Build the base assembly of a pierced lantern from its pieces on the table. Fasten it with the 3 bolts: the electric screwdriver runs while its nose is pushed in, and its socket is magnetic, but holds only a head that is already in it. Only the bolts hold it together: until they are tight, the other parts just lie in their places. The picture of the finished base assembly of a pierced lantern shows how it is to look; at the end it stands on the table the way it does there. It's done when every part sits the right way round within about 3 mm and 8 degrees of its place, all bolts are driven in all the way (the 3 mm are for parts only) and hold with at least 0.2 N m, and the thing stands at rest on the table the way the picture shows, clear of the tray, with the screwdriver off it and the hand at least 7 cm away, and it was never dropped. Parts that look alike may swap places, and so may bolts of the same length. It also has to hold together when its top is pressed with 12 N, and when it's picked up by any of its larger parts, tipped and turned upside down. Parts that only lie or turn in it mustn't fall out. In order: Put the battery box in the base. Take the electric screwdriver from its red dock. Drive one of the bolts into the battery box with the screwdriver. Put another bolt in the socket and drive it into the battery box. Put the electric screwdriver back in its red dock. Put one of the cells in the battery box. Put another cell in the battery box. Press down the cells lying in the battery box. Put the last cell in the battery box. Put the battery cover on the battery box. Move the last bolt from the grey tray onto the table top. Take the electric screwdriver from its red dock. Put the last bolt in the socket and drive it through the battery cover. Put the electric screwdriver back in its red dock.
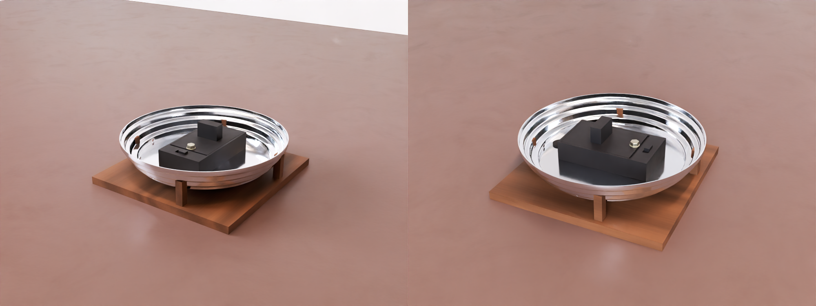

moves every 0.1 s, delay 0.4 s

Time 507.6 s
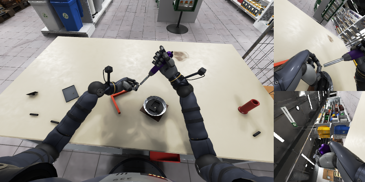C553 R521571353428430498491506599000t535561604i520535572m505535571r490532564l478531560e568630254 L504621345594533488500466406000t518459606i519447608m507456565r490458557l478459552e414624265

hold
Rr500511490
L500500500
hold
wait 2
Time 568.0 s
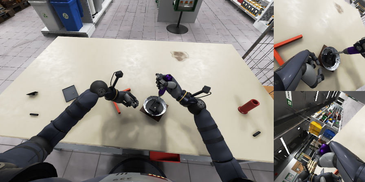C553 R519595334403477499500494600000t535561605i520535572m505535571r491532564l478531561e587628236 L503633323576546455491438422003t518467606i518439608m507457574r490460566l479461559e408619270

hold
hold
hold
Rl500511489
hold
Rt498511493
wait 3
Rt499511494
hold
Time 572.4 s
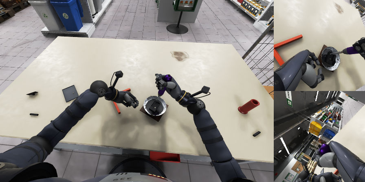C553 R519596334403477499500494600000t535561605i519535572m505535571r491532564l478531560e586629236 L503633323576546455491438422003t518467606i518439608m507457574r490460566l479461559e408619270

Rm501507483r498511489
Rl500511489
hold
Rr499511490
hold
hold
hold
hold
Rm500507483
hold
Rt498512492
Rr500511490
hold
hold
hold
Rt499511494
hold
hold
Rl499511490
hold
hold
hold
hold
hold
hold
Rr499511490
hold
hold
hold
Rl499511489
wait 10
Ri502509482l500511489
hold
hold
Rm501507482
hold
hold
hold
Rt499512492
hold
Rm500507482
hold
Rt499511493l499511489
hold
hold
Rt499511494
hold
hold
hold
hold
hold
hold
Rt498512493
hold
hold
hold
hold
hold
hold
Rl499511488
hold
hold
hold
Rl499511489
Ri501510482
hold
hold
hold
hold
hold
Rt499512492m500507483
hold
hold
Ri502510482
hold
hold
hold
Rt499511493l500511489
hold
hold
hold
Rt498511494
hold
Rm501507483
hold
hold
hold
hold
hold
R499500499
R500501499
Rt499511493l499511490
hold
R500499499
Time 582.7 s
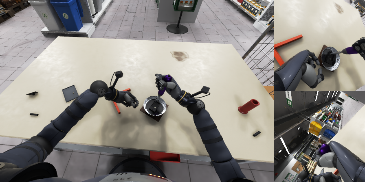C553 R519596335403477499500494600000t535561605i520535572m506535571r491532564l478531560e586629236 L503633323576546455491438422003t518467606i518439608m507457574r490460566l479461559e408619270

hold
hold
R498500500501500498500
R493501500501500495500
R490501501500500494500m500507482
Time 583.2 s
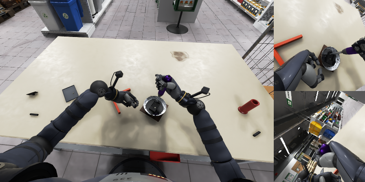C553 R519597334403477499500494600000t535561604i520535572m506535571r491532564l478531561e586629236 L503633323576546455491438422003t518467606i518439608m507457574r490460566l479461559e408619270

R490502501500500494500
R490502500501500493500e512494508
R489501499501500493500
R492501499501500495500
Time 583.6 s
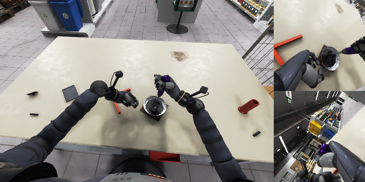C553 R517597335402482499500494600000t535561604i520535572m506535571r491532564l478531561e588628237 L503633323576546455491438422003t518467606i518439608m507457574r490460566l479461559e408619270

Rl499511489
hold
hold
hold
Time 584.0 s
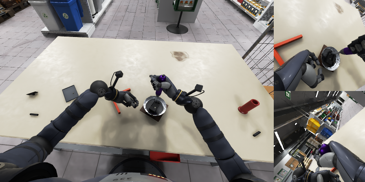C553 R512599334400491499499494600000t535561604i520535572m505535571r491532564l478531561e592626240 L503633323576546455491438422003t518467606i518439608m507457574r490460566l479461559e408619270

hold
hold
hold
hold
Rl500511489
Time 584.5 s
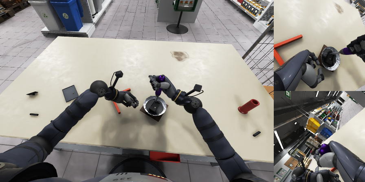C553 R512599334400491499499494600000t535561604i520535572m505535571r491532564l478531561e592626240 L503633323576546455491438422003t518467606i518439608m507457574r490460566l479461559e408619270

hold
hold
hold
hold
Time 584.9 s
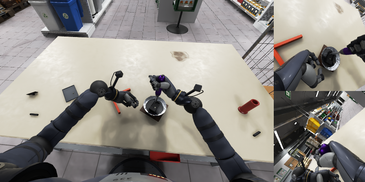C553 R512599334400491499499494600000t535561604i520535572m505535571r491532564l478531561e592626240 L503633323576546455491438422003t518467606i518439608m507457574r490460566l479461559e408619270

hold
hold
Rl499511489
hold
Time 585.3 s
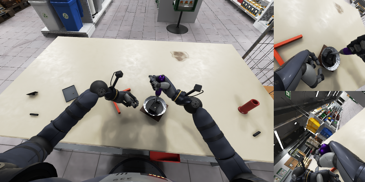C553 R512599334400491499499494600000t535561604i520535572m505535571r491532564l478531561e592626240 L503633323576546455491438422003t518467606i518439608m507457574r490460566l479461559e408619270

hold
hold
hold
hold
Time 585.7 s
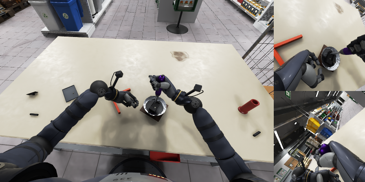C553 R512599334400491499499494600000t535561604i520535572m505535571r491532564l478531561e592626240 L503633323576546455491438422003t518467606i518439608m507457574r490460566l479461559e408619270

hold
hold
hold
hold
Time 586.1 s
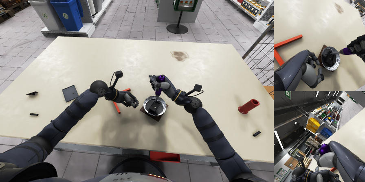C553 R512599334400491499499494600000t535561604i520535572m505535571r491532564l478531561e592626240 L503633323576546455491438422003t518467606i518439608m507457574r490460566l479461559e408619270

hold
hold
hold
hold
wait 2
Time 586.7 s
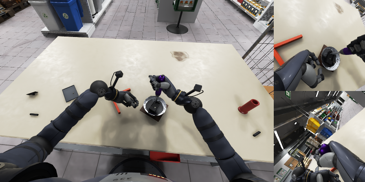C553 R512599334400491499499494600000t535561604i520535572m505535571r491532564l478531561e592626240 L503633323576546455491438422003t518467606i518439608m507457574r490460566l479461559e408619270

hold
hold
hold
hold
hold
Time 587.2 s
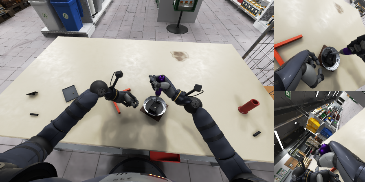C553 R512599334400491499499493600000t535561604i520535572m505535571r491532564l478531561e592626240 L503633323576546455491438422003t518467606i518439608m507457574r490460566l479461559e408619270

hold
hold
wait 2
Rm501507483
Ri502509482
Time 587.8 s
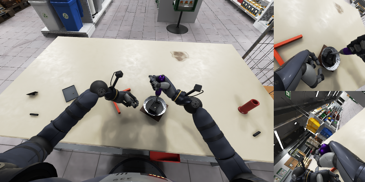C553 R512599334400491499499494600000t535561604i520535572m505535571r491532564l478531561e592626240 L503633323576546455491438422003t518467606i518439608m507457574r490460566l479461559e408619270

hold
hold
hold
hold
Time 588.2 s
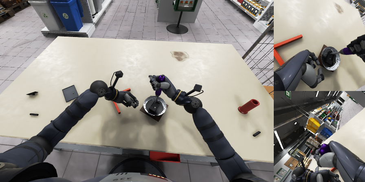C553 R512599334400491499499493600000t535561604i520535572m505535571r491532564l478531561e592626240 L503633323576546455491438422003t518467606i518439608m507457574r490460566l479461559e408619270

Rm500507483
hold
hold
hold
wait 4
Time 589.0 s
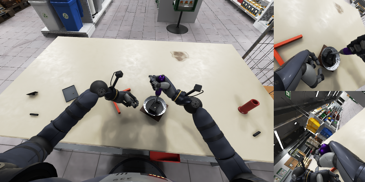C553 R512599334400491499499493600000t535561604i520535572m505535571r491532564l478531561e592626240 L503633323576546455491438422003t518467606i518439608m507457574r490460566l479461559e408619270

hold
hold
Rr498511490l499511488
hold
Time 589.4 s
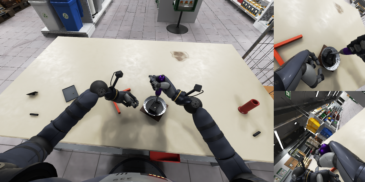C553 R512599334400491499499493600000t535561604i520535572m505535571r491532564l478531561e592626240 L503633323576546455491438422003t518467606i518439608m507457574r490460566l479461559e408619270

hold
hold
Rr499511490
hold
hold
hold
hold
Rr500511490
Rl500511489
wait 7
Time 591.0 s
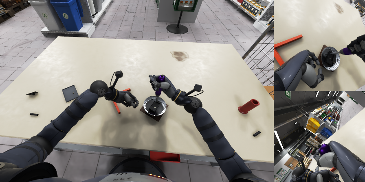C553 R512599334400491499499493600000t535561604i520535572m505535571r491532564l478531560e592626240 L503633323576546455491438422003t518467606i518439608m507457574r490460566l479461559e408619270

hold
hold
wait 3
Ri501510482
hold
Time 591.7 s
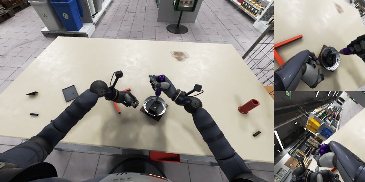C553 R512599334400491499499493600000t535561604i520535572m505535571r491532564l478531560e592626240 L503633323576546455491438422003t518467606i518439608m507457574r490460566l479461559e408619270

Rl499511490
Rr499511490
hold
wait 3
R499502500
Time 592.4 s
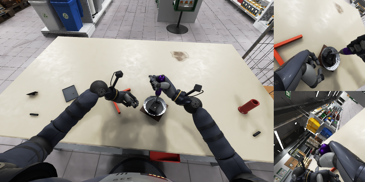C553 R512599334400491499499493600000t535561604i519535572m505535571r491532564l478531561e592626240 L503633323576546455491438422003t518467606i518439608m507457574r490460566l479461559e408619270

R499504500
R500504500l499511489
R500503500
R500504500
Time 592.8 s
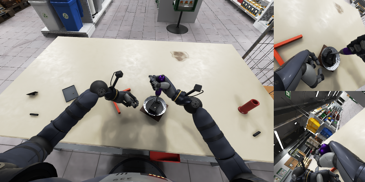C553 R512599334400491499499493600000t535561604i519535572m505535571r491532564l478531561e592626240 L503633323576546455491438422003t518467606i518439608m507457574r490460566l479461559e408619270

R500505500i502509482
hold
R500504501
R500504501
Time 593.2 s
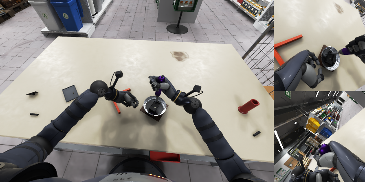C553 R512600335400491499499493600000t535561604i519535572m505535571r491532564l478531561e592626240 L503633323576546455491438422003t518467606i518439608m507457574r490460566l479461559e408619271

R501505501m500507482
hold
hold
R500505501
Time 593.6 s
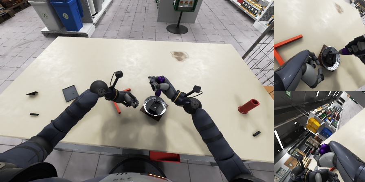C553 R512600334400492499499493600000t535561604i520535572m505535571r491532564l478531561e591626240 L503633323576546455491438422003t518467606i518439608m507457574r490460566l479461559e408619271

hold
hold
R501504501
R501505501
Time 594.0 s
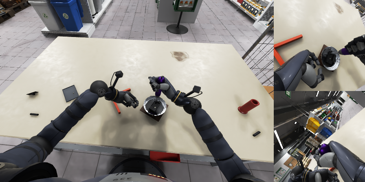C553 R512601334400492499499493600000t535561604i520535572m505535571r491532564l478531561e591626240 L503633323576546455491438422003t518467606i518439608m507457574r490460566l479461559e408619271

hold
hold
hold
R501505501m501507482
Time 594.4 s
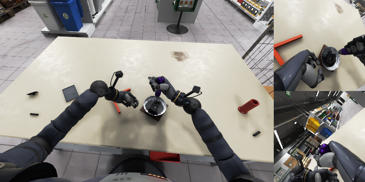C553 R512601334400492499499493600000t535561604i520535572m505535571r491532564l478531561e591626240 L503633323576546455491438422003t518467606i518439608m507457574r490460566l479461559e408619271

hold
hold
R501505501
hold
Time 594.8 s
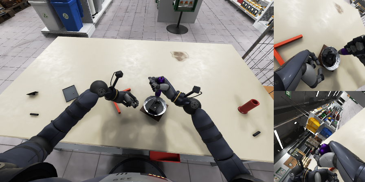C553 R512601334400492499499493600000t535561604i520535572m505535571r491532564l478531561e591626240 L503633323576546455491438422003t518467606i518439608m507457574r490460566l479461559e408619271

R501506501
Rl500511488
R500505501m500507482
hold
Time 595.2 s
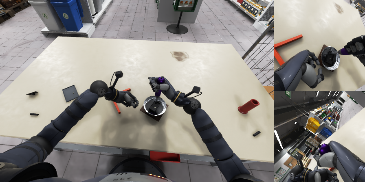C553 R512601334400492499499493600000t535561604i520535572m506535571r491532564l478531561e591626240 L503633323576546455491438422003t518467606i518439608m507457574r490460566l479461559e408619271

R501505501
hold
R501505501l499511489
hold
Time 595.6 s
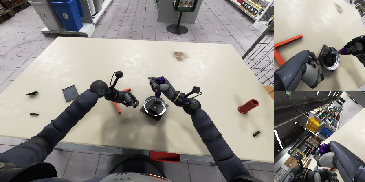C553 R512602335400492499499493600000t536561604i520535572m506535571r491532564l478531560e591626240 L503633323576546455491438422003t518467606i518439608m507457574r490460566l479461559e409619271

R501506501
Ri501510482
hold
R500505501
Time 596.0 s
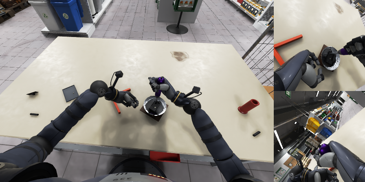C553 R512602335400492499499493600000t536561604i520535572m506535571r491532564l478531560e591627240 L503633323576546455491438422003t518467606i518439608m507457574r490460566l479461559e409619271

hold
R501506501
hold
Rm500507483
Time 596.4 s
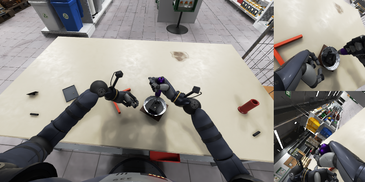C553 R512602335400492499499493600000t536561604i520535572m506535571r491532564l478531561e591627240 L503633323576546455491438422003t518467606i518439608m507457574r490460566l479461559e409619271

hold
hold
hold
Re470513490
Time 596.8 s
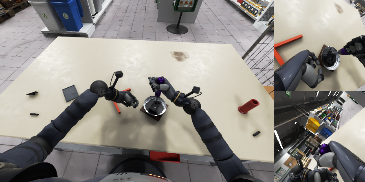C553 R512602335400492499499493600000t536561604i519535572m506535571r491532564l478531561e591627240 L503633323576546455491438422003t518467606i518439608m507457574r490460566l479461559e409619271

hold
hold
hold
Ri502510482
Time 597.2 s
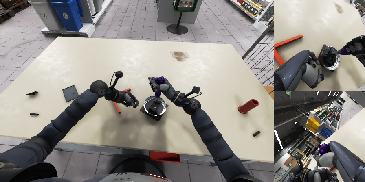C553 R512602335400492498499493600000t536561604i519535572m505535571r491532564l478531561e586628238 L503633323576546455491438422003t518467606i518439608m507457574r490460566l479461559e408619271

hold
hold
hold
Rr498511490
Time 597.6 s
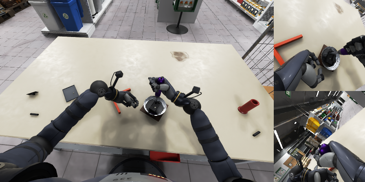C553 R512602335400492499499493600000t536561604i519535572m505535571r491532564l478531561e584629238 L503633323576546455491438422003t518467606i518439608m507457574r490460566l479461559e408619271

hold
hold
hold
hold
hold
Rr499511490
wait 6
Rr499512490
hold
Ri501510483
hold
hold
hold
hold
hold
Rr500511490
hold
hold
hold
Ri502510483
Rr499511490
Rm500508483l499511490
hold
hold
Rl499511489
hold
hold
hold
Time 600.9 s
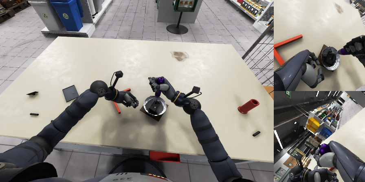C553 R512602335400492499499493600000t536561604i520535572m505535571r491532564l478531561e584629238 L503633323576546455491438422003t518467606i518439608m507457574r490460566l479461559e409619271

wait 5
Rr498511489
hold
hold
Ri501510482
hold
hold
Rr499511490
hold
hold
hold
Rl499511488
hold
Ri502510482
hold
hold
Rr500511490
hold
hold
hold
Rl500511489
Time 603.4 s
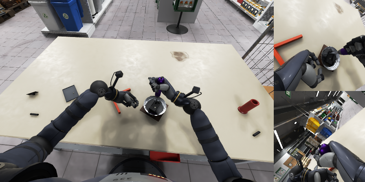C553 R512602335400492499499493600000t535561604i520535572m505535571r491532564l478531560e584629238 L503633323576546455491438422003t518467606i518439608m507457574r490460566l479461559e409619271

hold
hold
Rr499511490
hold
hold
Rl499511489
hold
hold
hold
hold
hold
hold
hold
hold
Rr498511490
hold
hold
hold
hold
hold
Rr499511490
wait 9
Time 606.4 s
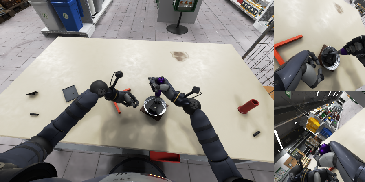C553 R512602335400492499499493600000t535561604i519535572m505535571r490532564l478531561e584629238 L503633323576546455491438422003t518467606i518439608m507457574r490460566l479461559e409619271

Rr500511490
hold
hold
hold
hold
hold
Ri501510483
Rr499511490
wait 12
Rr498511490
hold
hold
Ri502510482
hold
Rr499511490
hold
hold
hold
hold
hold
hold
hold
hold
Rr500511490
hold
hold
hold
hold
hold
hold
Rr499511490
hold
hold
hold
hold
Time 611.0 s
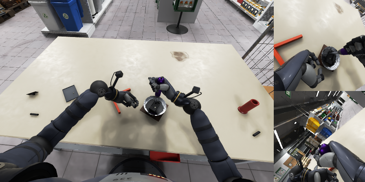C553 R512602335400492499499493600000t536561604i520535572m505535571r491532564l478531561e584629238 L503633323576546455491438422003t518467606i518439608m507457574r490460566l479461559e409619271

hold
hold
hold
Rm501508483
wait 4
Rr498511490
hold
hold
Rm500508483
hold
hold
Rr499511490
Rl499511490
Ri501510482
hold
hold
Rl499511489
hold
hold
hold
Rm500507483r500511490
hold
hold
hold
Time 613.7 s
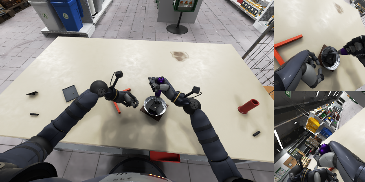C553 R512602335400492499499493600000t535561604i519535572m505535571r491532564l478531561e584629238 L503633323576546455491438422003t518467606i518439608m507457574r490460566l479461559e409619271

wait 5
Rr499511489
hold
hold
Rl499511488
hold
Ri502510483 L500500501t500502500i500498500
R501505501 L496497500501501499500
L490493499503501498500t500503500i500497500
R502504501 L479489498506502497500t500503500i499498500
R503502500500500502500 L468487496509503496500i499498500
R505501499501500503500 L457487493512503495500
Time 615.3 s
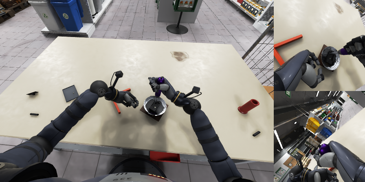C553 R512602335400492499499493600000t535561604i520535572m505535571r491532564l478531560e584629238 L503633323576546455491438422004t518467606i518439608m507457574r490460566l479461559e408619271

R507500498501500504500 L451489491514503494500
R509499498501500506500 L449494491516503495500
R512500498502499507500r498511490 L449498491517502496500
R513501497502500508500 L450499490517501498500
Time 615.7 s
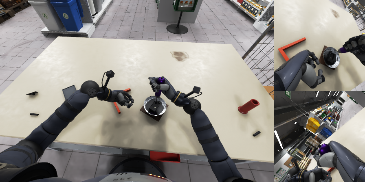C553 R513601334400491499499493600000t536561604i520535572m505535571r491532564l478531560e584630237 L491627322577547458485448416009t518471606i518436608m507457574r490460566l479461559e395614262

R514501497502500509500 L450499488517500500500
R514501496503500509500 L450500486518499502500
R514502496503500509500 L450501486518498504500e496485446
R515503497502500509500r499512490e490503494 L450502486517497506500
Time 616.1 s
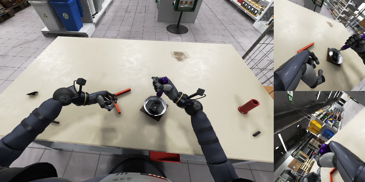C553 R517600333402482498500490600000t535561604i520535572m505535571r491532564l478531560e580631234 L469625318579551467480472406010t518471606i517435608m507457574r490460566l479461559e379602242

R515503498502500510500i502510482 L451503487516497508500
R515504498502500510500 L451504488516496510500
R515504497502500509500 L449505489515496512500
R514504496503500509500l500511489 L449507489514496514500
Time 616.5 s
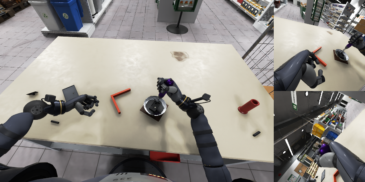C553 R523599331405470497501487599000t535561604i520535572m505535571r490532564l478531560e575633231 L447625313577562485483497402010t518471606i517435608m507457574r490460566l479461559e376595220

R514505497503500509500r499511490 L451509490514495516500
R512505498502499508500 L452511490512495518500
R510504498502500507500 L452511489511496520500
R507504499501500505500 L453512490510496522500e515502483
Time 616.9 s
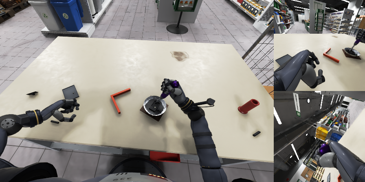C553 R529598330409458496503484599000t536561604i520535572m505535571r491532564l478531560e569633229 L424627309566575506487519403010t518471606i517435608m507457574r490460566l479461559e384596203

R505503500501500504500r500512490e499500500 L455514492509496523500
R503501500 L460517493507496521500
R501500500 L466519493505497518500
R500499500 L475517494503498513500
